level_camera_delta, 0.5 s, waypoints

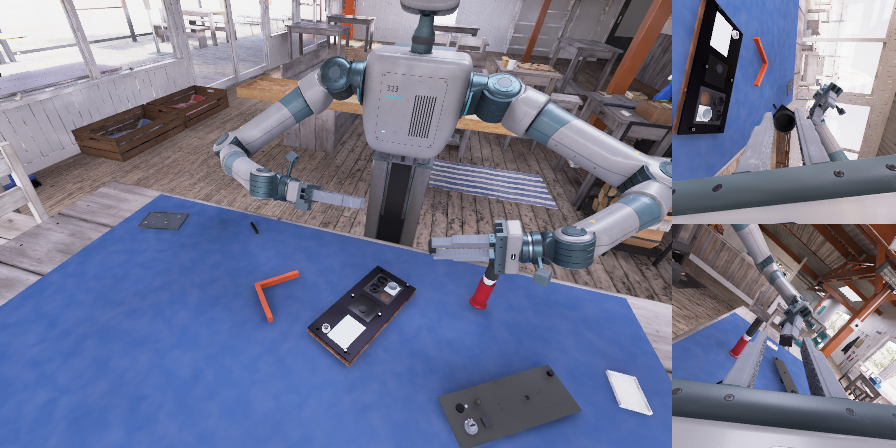R 74 435 659, 96 1 -28, -24 -50 -83, 50. L 258 482 551, -91 30 28, -34 -94 -10, 30. Base. Camera 726, 3 61 79, 100 -4 0

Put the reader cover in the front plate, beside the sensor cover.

R500500500 L409459569516498528470 B500500500
